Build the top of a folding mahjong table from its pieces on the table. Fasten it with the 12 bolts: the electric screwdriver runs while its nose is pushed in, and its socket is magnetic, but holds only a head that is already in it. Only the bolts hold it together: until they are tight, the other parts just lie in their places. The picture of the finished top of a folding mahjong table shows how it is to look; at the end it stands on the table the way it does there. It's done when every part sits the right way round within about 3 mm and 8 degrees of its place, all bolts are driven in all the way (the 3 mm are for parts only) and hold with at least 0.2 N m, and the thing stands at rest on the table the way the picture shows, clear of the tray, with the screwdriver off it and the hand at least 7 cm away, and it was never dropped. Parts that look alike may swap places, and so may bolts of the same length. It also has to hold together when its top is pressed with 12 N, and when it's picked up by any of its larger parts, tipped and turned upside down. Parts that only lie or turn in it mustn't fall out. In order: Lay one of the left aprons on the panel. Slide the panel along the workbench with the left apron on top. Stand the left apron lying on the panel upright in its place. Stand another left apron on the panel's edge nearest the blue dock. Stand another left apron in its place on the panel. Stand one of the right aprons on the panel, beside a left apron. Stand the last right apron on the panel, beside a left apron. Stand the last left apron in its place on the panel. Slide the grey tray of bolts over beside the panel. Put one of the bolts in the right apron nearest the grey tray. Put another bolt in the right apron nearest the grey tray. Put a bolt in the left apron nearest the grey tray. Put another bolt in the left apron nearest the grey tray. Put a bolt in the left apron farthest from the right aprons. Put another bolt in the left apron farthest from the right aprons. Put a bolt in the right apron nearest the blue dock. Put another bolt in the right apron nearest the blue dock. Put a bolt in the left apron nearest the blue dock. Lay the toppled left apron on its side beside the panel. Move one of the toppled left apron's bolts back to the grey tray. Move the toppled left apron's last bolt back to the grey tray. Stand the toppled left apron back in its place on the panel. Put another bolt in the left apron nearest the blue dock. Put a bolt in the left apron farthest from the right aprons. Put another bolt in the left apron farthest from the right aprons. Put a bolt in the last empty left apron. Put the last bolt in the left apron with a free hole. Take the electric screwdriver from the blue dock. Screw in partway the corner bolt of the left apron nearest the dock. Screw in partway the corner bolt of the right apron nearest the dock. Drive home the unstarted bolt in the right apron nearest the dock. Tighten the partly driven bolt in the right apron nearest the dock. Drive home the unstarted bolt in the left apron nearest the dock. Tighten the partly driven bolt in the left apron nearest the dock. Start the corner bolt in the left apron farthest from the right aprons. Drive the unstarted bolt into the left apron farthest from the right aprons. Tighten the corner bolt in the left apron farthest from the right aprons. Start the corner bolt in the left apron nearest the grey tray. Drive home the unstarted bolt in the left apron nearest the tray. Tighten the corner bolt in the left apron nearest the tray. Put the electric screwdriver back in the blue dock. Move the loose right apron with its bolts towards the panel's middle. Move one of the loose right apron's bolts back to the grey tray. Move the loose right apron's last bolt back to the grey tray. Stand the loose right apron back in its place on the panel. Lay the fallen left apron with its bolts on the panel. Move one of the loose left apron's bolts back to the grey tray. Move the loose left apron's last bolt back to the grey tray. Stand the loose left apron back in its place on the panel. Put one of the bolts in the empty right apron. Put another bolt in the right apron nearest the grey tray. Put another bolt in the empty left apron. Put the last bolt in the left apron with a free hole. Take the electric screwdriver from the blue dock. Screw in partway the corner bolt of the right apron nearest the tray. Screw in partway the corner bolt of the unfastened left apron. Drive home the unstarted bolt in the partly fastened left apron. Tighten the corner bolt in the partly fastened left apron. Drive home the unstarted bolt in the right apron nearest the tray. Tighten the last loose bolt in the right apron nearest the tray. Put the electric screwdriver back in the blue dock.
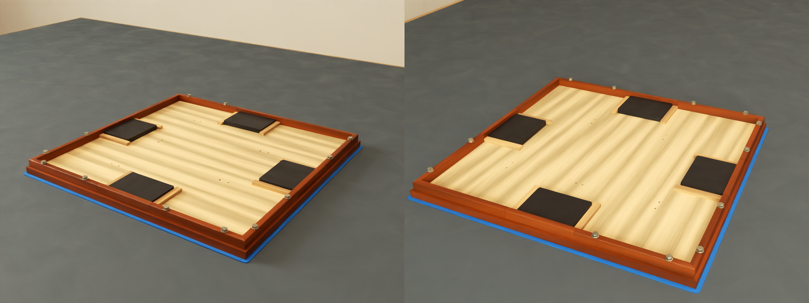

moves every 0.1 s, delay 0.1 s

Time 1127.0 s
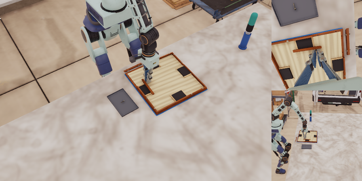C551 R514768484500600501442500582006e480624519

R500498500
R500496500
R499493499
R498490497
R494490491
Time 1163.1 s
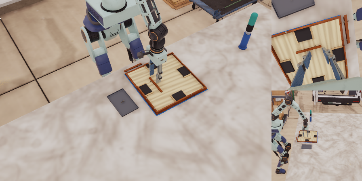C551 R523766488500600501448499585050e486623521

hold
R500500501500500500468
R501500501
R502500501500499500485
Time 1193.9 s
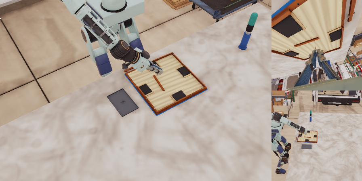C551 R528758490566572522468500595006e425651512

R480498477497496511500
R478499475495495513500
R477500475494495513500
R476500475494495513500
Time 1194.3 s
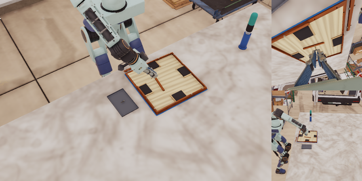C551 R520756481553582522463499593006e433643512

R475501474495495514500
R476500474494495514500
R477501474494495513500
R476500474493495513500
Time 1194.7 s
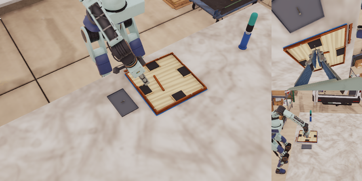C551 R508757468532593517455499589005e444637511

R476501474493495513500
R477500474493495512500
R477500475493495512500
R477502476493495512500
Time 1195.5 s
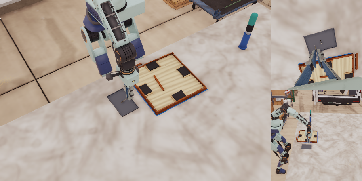C551 R491759449501600502445499583005e455636509

R500518499
R500517500
R500515500
R500511500
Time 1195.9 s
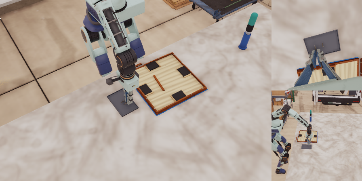C551 R490767448500600502444499583005e457641506

R500508500
R500506500
R500503500
R500502500
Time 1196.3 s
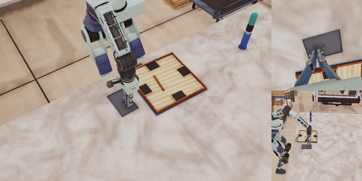C551 R490770448500600501444499583005e457642505

hold
hold
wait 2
R500500500499500500514
R500500500499500500505
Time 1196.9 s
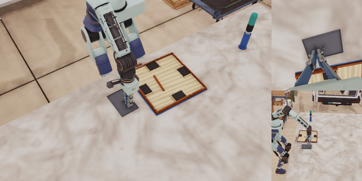C551 R490771448500600501444499583005e457642505

hold
hold
hold
R500498500
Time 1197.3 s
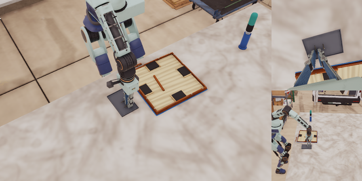C551 R490771448500600500444500583011e457642505

R500496500500500500506
R500493500
R500491501501500500524
R500488501
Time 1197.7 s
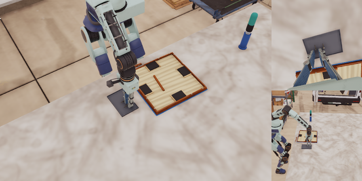C551 R490769448500600500444500583017e457641506

R500486500500500500535
R500486500
R500488500500500500520
R500492500
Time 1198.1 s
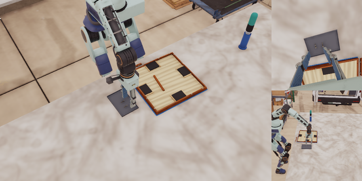C551 R490763449500600501444500583067e456637508

R500495499
R500497499
hold
hold
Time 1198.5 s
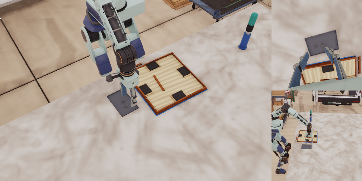C551 R490760448500600501444499583070e456637509

hold
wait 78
R500497501
R500493501500501500504
R501488501500503500500
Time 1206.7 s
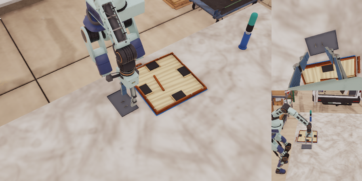C551 R490759448500600501445500583072e456636509

R503486502500507500500
R507487505500515500500
R510490509500524500505
R513493511500531500500
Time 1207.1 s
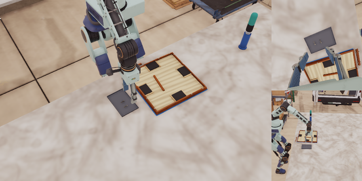C551 R493754451500600500464500593080e459631512

R515496513501535500504
R516499513501537499500
R516501513500537499505
R516501513500537500500e517492507
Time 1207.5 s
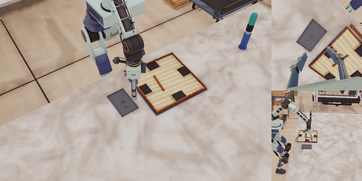C551 R500753456501600500518499598090e467626516

R516501513500536500503
R515502513500536500500
R515503514500537500505
R516503514500537500500
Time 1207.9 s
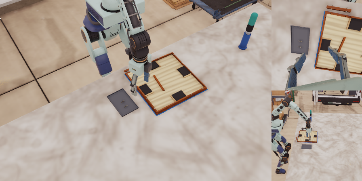C551 R506754462501600499567500574100e476623519

R516503513500536499504
R516503513500536499500
R516503513500537500504
R516504513500537500500
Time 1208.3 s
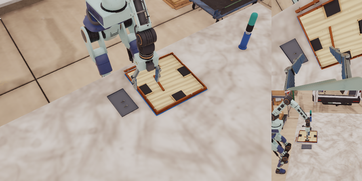C551 R513755468501600498596499527110e485621523

R516505513500537500503
R515506513500537500500
R516506513500536500505
R516506513500537500500
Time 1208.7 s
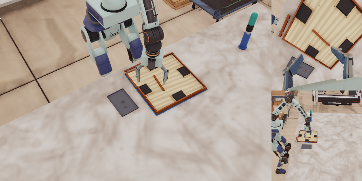C551 R520758473500600498596499472119e495621527

R516507514500537501504
R515508514500536501500
R515509514499536500500
R513512512499532500503
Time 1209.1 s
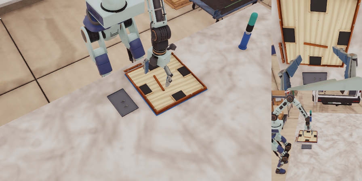C551 R526761479498600498567500426124e506623532

R512514510500527500505
R508516506500518500500
R504515503500510500500
R501511501
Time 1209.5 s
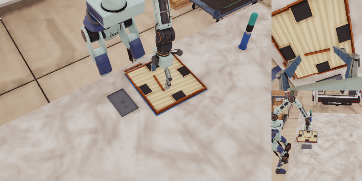C551 R530768482497600499542500409129e513627533

R501507500
hold
R500501500500500500500
hold
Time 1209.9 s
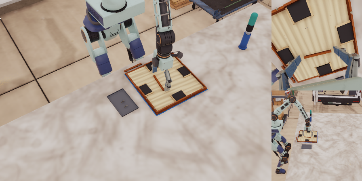C551 R530769482497600499542500409129e514628532

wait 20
R500501500500500500495
R500503500
R499504500500500500495
R499505500
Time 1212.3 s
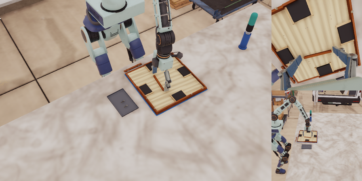C551 R530770482497600499542500409122e514629532

R500504500
hold
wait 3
R500500500500500500483
hold
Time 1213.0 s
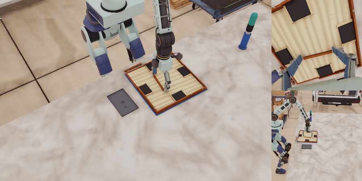C551 R530772482497600499542500409121e514629531

hold
hold
hold
hold
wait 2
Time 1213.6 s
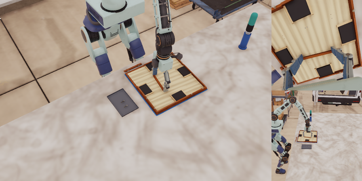C551 R530771482497600499542500409113e514629531

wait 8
R500498500
R500495499
R499490499501500499500
R498485498502500496500
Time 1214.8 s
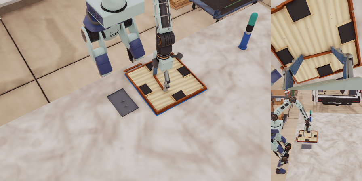C551 R530771482497600499542500409113e514629531

R495483497505499490500
R491482495508498483500
R486484493512498476500e433497469
R484487490515497470500e430510463
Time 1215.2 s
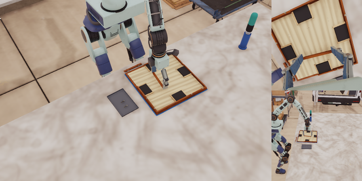C551 R527763481515599507543500410113e493624524

R484491488516497467500
R483494488517497466500
R482498488517497466500
R483502488517498466500
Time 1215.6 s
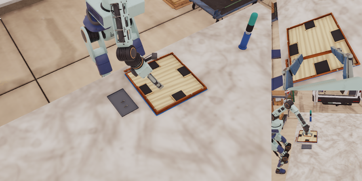C551 R520759476556577531548501412113e466640506

R484507490516498470500
R485512492513498475500
R490516495509499483500
R494517498506500490500
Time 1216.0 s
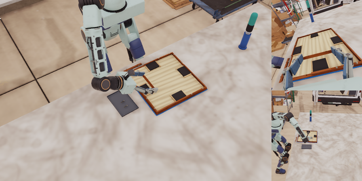C551 R513762472578541547551500414113e452670496

R498515500503500495500
R500512500
R501507500
hold
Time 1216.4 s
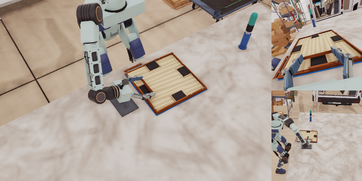C551 R513768471581534548552500414113e451678495

R500501500
hold
hold
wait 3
R500500500500500500514
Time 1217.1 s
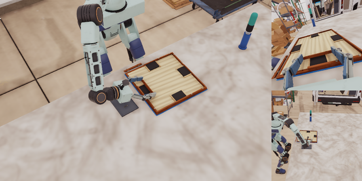C551 R513769471581534548552500414113e451678495

R500500500500500500509
hold
hold
hold
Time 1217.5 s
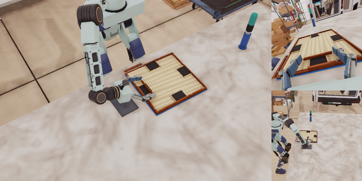C551 R513769471581534548551500414122e451678495

R500498500
R500496500
R500491499499499501500
R501487498499497502491
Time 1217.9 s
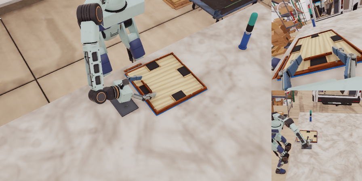C551 R513767471580535548552500414122e451677495

R503484496497492505500
R505483494494486509483
R507485492490480512500
R508488491486475514484
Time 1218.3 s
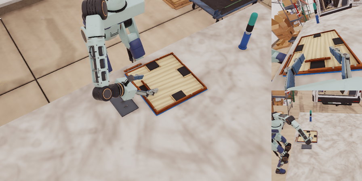C551 R514760469568546557564500423099e457671495

R507492491483472514500
R506495493481471513486
R504497495480471511500
R502498497479471509486
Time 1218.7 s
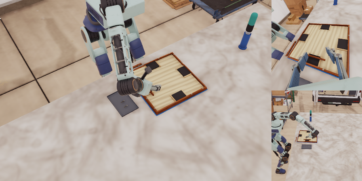C551 R517757466531572562590499456076e476664496

R501499499479471507500
R499499501478471504486
R497500504477472502500
R496501507477471499487
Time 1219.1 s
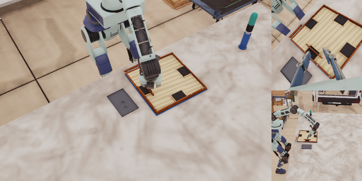C551 R517757466502591542600499498051e488649504

R496503509478472497500
R495506510479473495493
R494509510483477494500
R495512509488482495500
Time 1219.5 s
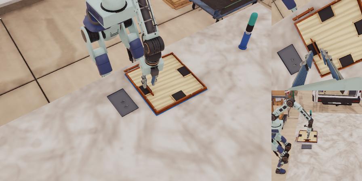C551 R515760470497600507590499543034e488626519

R496512505492489497500
R499509503496495498500
R500504501
hold
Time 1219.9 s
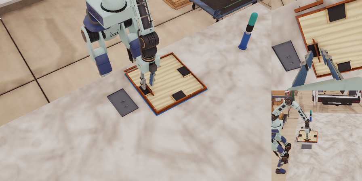C551 R514763472501600500585500552034e487625520

hold
hold
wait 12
R500501500500500500492
R500503500
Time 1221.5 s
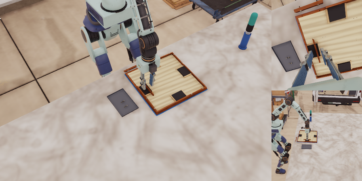C551 R514764472501600500586500552032e487625520

R500505500500499500483
R500507500
R500507500500500500496
R500506500
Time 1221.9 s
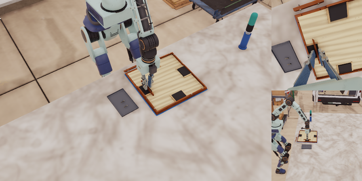C551 R514766472501600500585500552013e487626519

R500504500
hold
hold
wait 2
R500500500500500500487
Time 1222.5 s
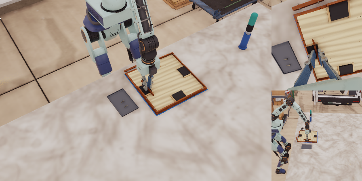C551 R514767472500600500585500552013e488627518

hold
hold
hold
hold
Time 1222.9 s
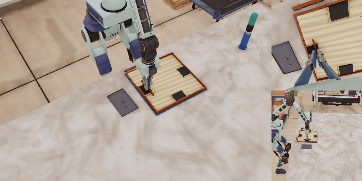C551 R514767472500600500585500552005e488627518

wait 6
R500498500
R499495500
R498490502
R496486504
